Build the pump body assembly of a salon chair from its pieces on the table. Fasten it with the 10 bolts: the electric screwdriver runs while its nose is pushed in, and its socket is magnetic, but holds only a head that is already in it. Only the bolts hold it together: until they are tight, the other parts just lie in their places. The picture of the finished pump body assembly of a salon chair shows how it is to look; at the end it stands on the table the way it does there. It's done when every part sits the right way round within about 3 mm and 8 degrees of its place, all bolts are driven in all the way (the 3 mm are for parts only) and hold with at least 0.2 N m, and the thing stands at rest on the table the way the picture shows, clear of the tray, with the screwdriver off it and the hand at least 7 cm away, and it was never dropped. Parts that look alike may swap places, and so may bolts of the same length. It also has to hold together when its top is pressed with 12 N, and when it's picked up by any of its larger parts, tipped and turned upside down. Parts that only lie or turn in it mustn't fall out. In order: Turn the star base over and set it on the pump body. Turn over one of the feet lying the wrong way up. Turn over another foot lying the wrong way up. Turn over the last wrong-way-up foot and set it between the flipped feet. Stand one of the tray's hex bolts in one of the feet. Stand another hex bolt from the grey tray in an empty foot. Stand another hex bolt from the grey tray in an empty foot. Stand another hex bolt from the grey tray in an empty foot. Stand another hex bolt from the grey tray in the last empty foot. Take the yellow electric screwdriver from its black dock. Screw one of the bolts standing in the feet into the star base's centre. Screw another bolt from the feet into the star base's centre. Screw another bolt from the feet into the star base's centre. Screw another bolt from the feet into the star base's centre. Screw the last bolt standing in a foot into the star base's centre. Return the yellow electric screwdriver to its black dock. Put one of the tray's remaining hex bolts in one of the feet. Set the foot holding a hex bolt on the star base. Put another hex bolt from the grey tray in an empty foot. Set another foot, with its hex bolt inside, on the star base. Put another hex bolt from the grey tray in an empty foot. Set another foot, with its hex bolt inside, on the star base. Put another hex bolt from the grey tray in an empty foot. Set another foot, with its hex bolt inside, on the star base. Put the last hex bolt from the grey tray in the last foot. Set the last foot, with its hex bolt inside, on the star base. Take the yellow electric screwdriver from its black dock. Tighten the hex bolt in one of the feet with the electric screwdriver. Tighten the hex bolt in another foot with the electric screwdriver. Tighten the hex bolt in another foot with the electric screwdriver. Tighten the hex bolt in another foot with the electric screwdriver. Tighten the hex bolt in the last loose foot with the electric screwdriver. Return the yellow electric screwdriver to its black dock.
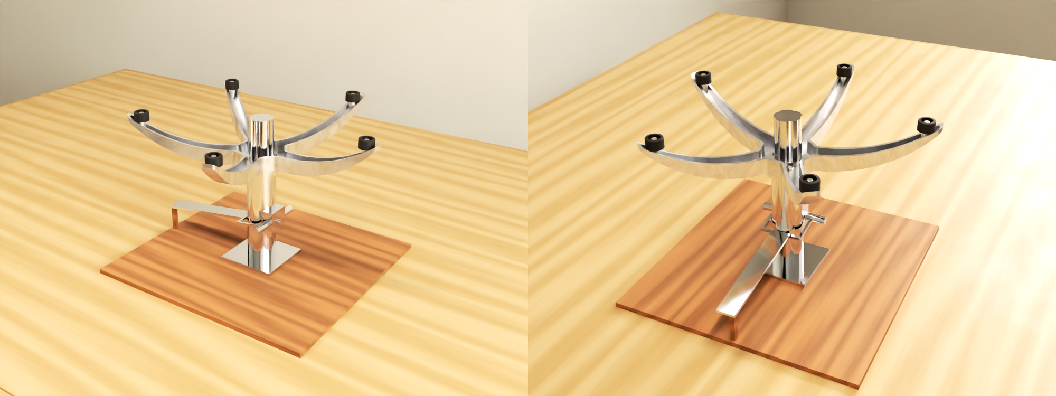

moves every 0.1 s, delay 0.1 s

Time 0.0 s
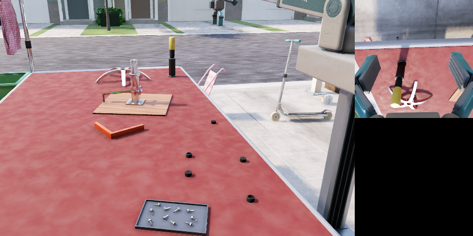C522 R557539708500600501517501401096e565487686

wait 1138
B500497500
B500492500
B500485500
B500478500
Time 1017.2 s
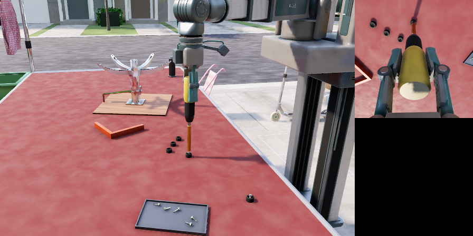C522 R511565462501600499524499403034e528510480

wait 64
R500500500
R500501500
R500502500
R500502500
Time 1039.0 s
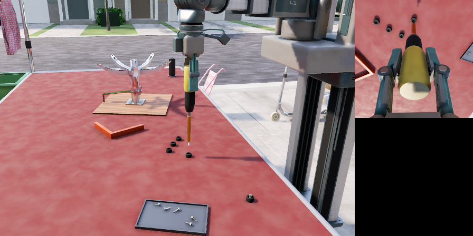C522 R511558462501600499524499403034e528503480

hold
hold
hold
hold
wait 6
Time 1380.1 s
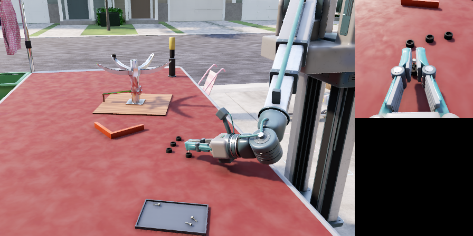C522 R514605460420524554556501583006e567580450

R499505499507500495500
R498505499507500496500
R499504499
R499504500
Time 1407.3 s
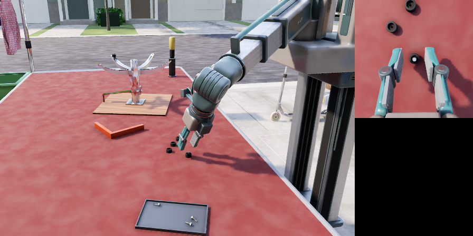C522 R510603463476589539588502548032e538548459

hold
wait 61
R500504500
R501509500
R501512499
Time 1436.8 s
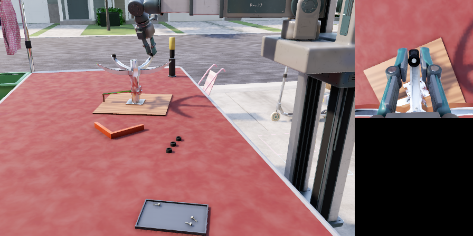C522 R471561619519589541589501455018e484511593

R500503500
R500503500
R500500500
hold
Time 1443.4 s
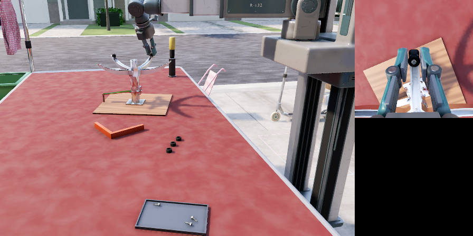C522 R471561619519589541589501455018e484512593

hold
hold
hold
R500497500
R499494500
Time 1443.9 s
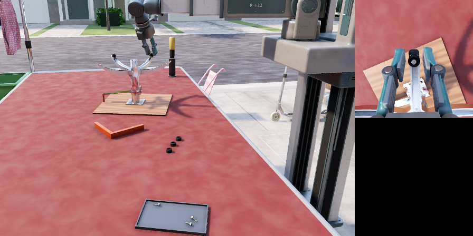C522 R471561619519589541589501455026e484512593

R498488499
R498485498
R498488497
R499493498
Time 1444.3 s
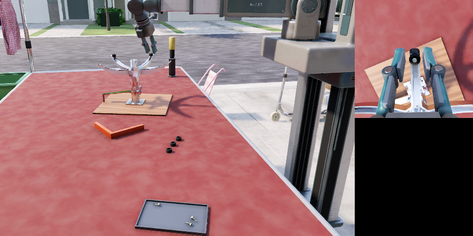C522 R470558619519589541589501455026e484509593

hold
R500499500
hold
hold
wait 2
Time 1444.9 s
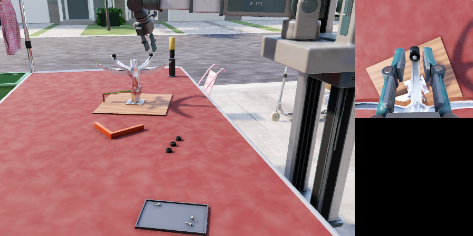C522 R470557618519589541589501455026e484508592

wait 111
R500500500500500500491
R501498493500501500500
R503496483500502501500
R505496468499504501500
R507497455499506502500
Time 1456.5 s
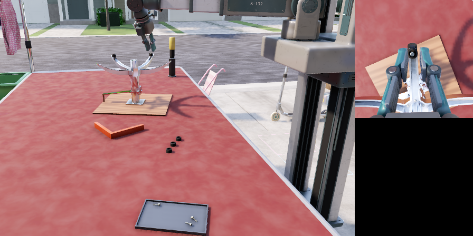C522 R471556614519589541589502454017e484507589

R509498444498508503500
R511498436498510503500
R512497432497511503500
R513498430497513503500
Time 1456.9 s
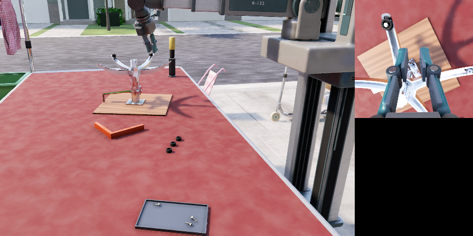C522 R474555595520591537584504445017e487505575

R512498429496514504500
R512498429496515504500
R511497429496516504500
R511497429496517503500
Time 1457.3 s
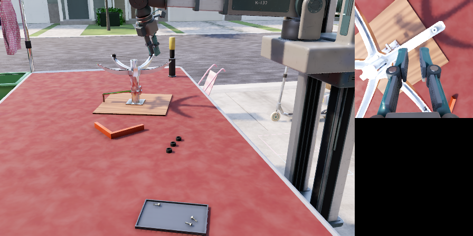C522 R478554573521593530574505433017e491504559

R510498429496518503500
R510499430495519503500
R511499430495519503500
R512499430495520502500
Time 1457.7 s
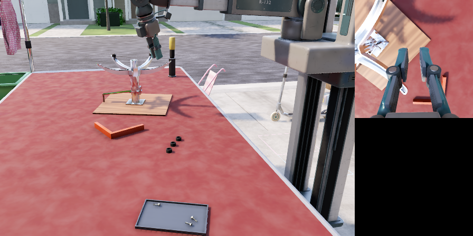C522 R481554554523595523561504421017e492503548

R513499429495520502500
R513499430495521501500
R512499430495521501500
R512499431495522500500
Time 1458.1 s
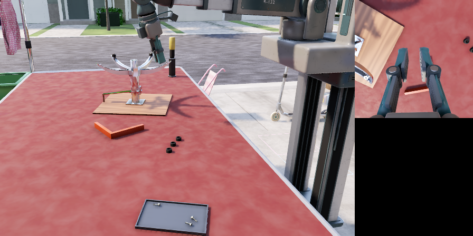C522 R486553529525596512539501408017e496502530

R511499431495522500500
R512500431495522499500
R511500430495522499500
R511502429495523498500
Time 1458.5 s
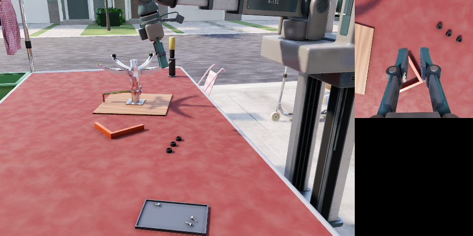C522 R490553507527596501517496401017e498501517

R511503429495523498500
R511504430495523497500
R511507431495523497500
R511510431495523496500
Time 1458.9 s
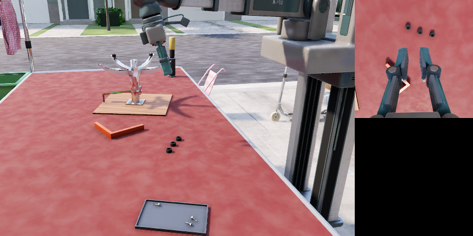C522 R494554485529595490491492401017e500503503

R510514431495523495500
R509516431496523495500
R508519432496522494500
R507523434496522494500
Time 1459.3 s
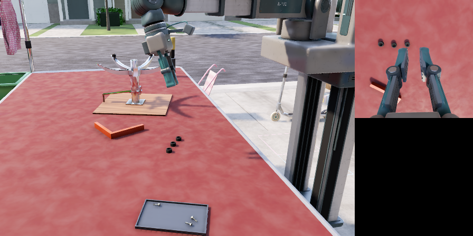C522 R498559463530593479467489406017e502508489

R507527436496521493500
R508530439496521493500
R508533441497520493500
R508535442497520493500
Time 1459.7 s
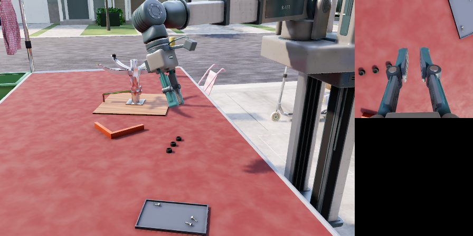C522 R500568444531590468446490417017e503517477

R508537441497519493500
R508538440498518493500
R509538440498517493500
R510538440498516493500
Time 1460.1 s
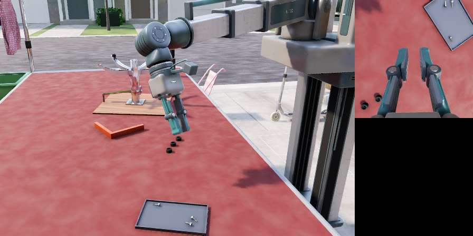C522 R503578427531587461431493428017e504526467

R511538441498515493500
R512538441498513494500
R510537444499512495500
R509535448499510495500
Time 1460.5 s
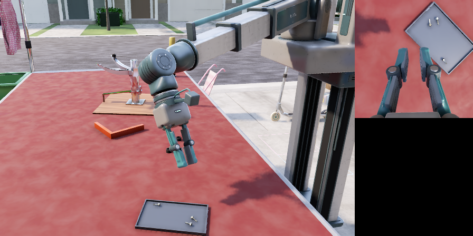C522 R507590409531584455420497440017e507538453

R507533455499509496500
R506531461499507497500
R505527470499505498500
R504524479
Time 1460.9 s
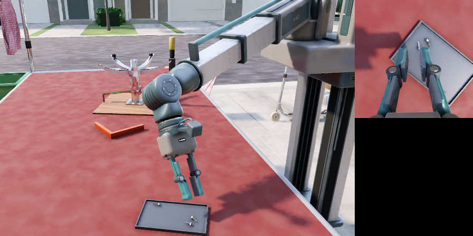C522 R509600394530582451415500448017e509549440

R502517489
R501510495
hold
hold
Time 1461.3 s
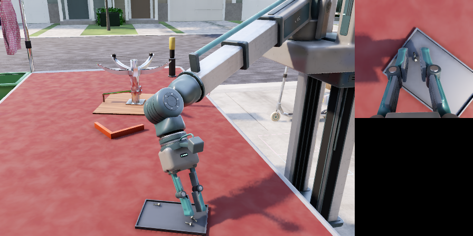C522 R510606390530582451414501449017e509554436

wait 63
R499500500500501500493
R498501500
R497502499
R498504499
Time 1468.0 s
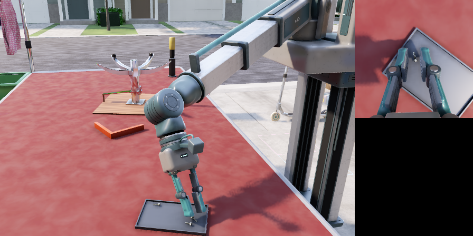C522 R510606390529582450413501450014e509555436

R499505499
R499505500
hold
R499503500
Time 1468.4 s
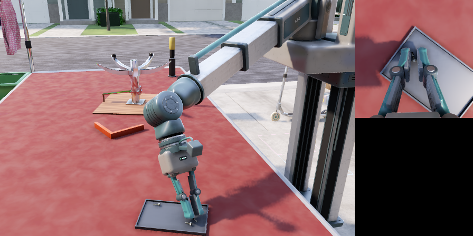C522 R509608390529582450413501450010e509556436

hold
R500503500
hold
R500503500
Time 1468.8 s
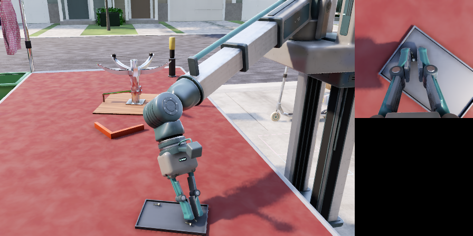C522 R509608390529582450413501450010e509557436

hold
R500502499
R500502499
hold
R500500500
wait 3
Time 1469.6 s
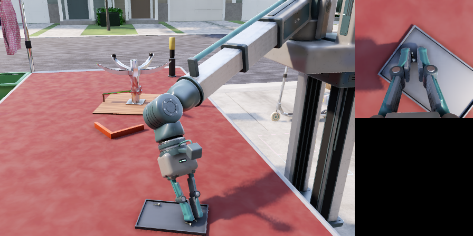C522 R509609390529582450413501450010e509557436

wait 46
R501501500500501499490
hold
hold
R500501500
hold
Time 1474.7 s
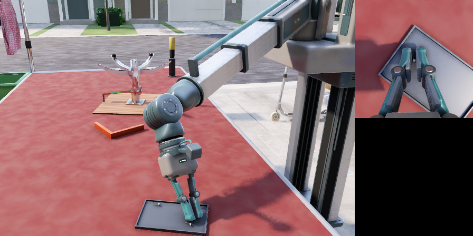C522 R509609390530581450413501451006e509558436

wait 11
R500497503500499500500
R500489507500498500500
R500483520501496501500
R500481536501493501500
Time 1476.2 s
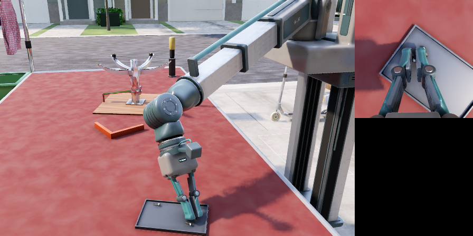C522 R509608391530581450413502450006e509557436

R500485552501489501500
R500490563501485501500
R500493569501481501500
R500495572501478501500
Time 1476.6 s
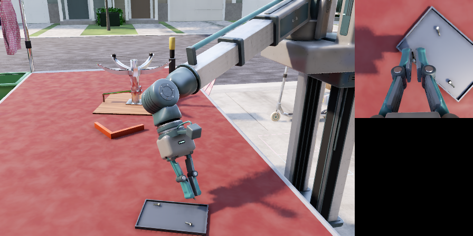C522 R509603407534582455420501440006e506551451

R500496574501476501500
R500497575501475500500
R500500574501476499500
R500503574500477499500
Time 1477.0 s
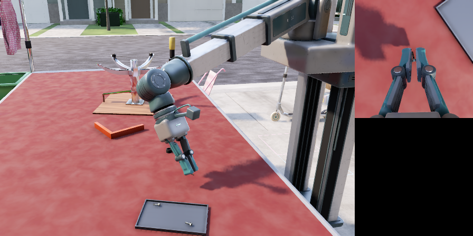C522 R509601430544583465438500422006e502550467

R501506571500479498500
R502508567500481498500
R501510560501485498500
R500511551501489499500
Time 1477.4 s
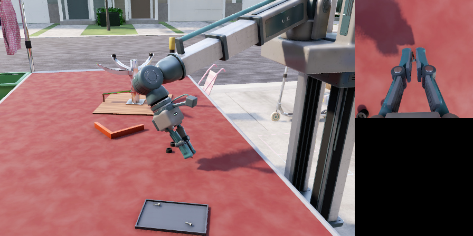C522 R509603452552582476457501410006e499552482

R499512539501493499500
R499514525500496500500
R500513513500497500500
R500510506
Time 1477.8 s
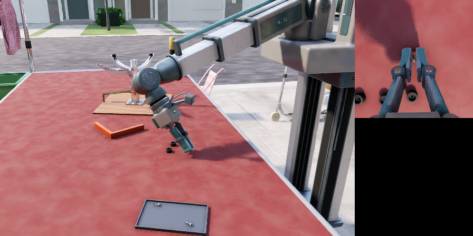C522 R508607464554582480464501407006e498555489

hold
hold
R500500500
hold
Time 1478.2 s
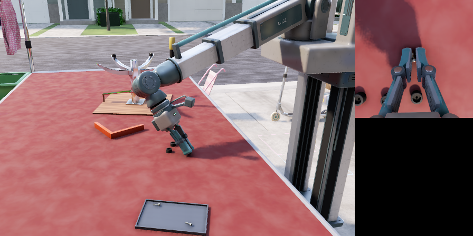C522 R508609465554582481466501406006e498556489

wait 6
R500501500
R500502500
R500503500
R500503500
R500503500
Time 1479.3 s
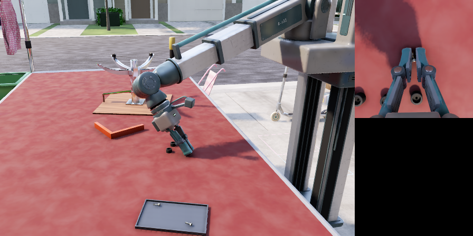C522 R508609465554582481466501406006e498557489

R500503500
R500500500
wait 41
R500500500500500500514
R500500500500500500506
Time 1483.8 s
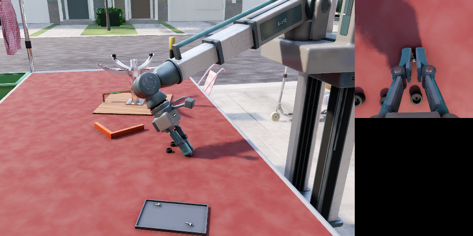C522 R508610465554582481466501406006e498557489

hold
hold
hold
R500498500
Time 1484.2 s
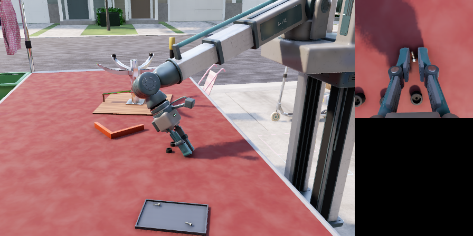C522 R508610465554582481465501406012e498557489

R500496500
R500493500497494502500
R500492500492485507500
R500493500487475511500
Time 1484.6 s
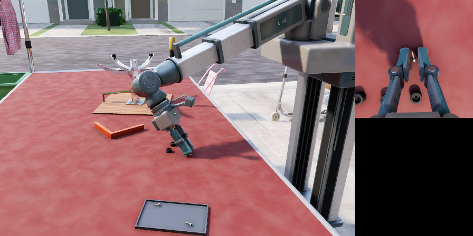C522 R508608465554582481468500405012e498556489

R499495501484468514500
R499497501483464515500
R499498501483462515500
R500498501484461515500
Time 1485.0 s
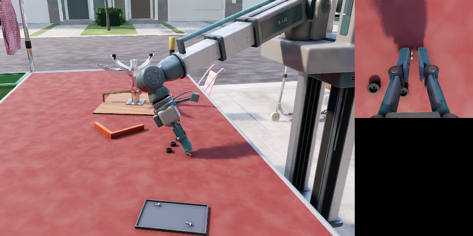C522 R508607465547587484503481402012e501552488

R500498501484460515500
R499498501485460514500
R499498501486459514500
R498497500487459513500
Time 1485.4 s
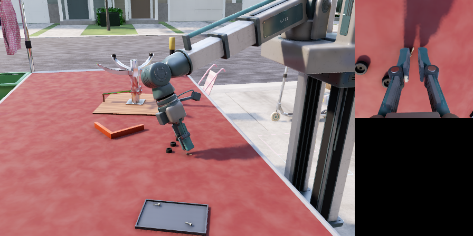C522 R508606466539591488547468418012e505550487

R499497500488458513500
R499497500488458513500
R498498500489458513500
R498499501490458512500
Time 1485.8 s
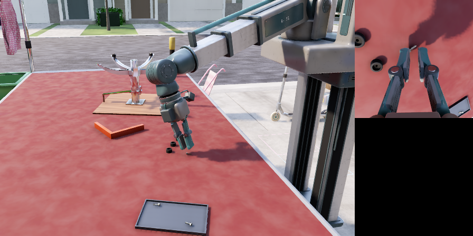C522 R508605466531595491582469452012e509547486

R498500501491457511500
R499502501492457511500
R499502500493456511500
R499503500494456511500
